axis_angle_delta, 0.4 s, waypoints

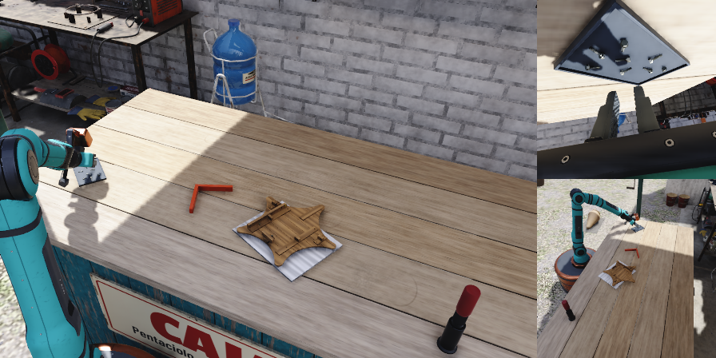R 650 435 807, 71 25 -66, -34 94 -1, 20. Base. Camera -267 -667 1732, 73 32 -61, 41 -91 2

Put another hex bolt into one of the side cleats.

position: -0.1 6.3 -1.5; rotation: 0.36 -0.79 0.49 7.0
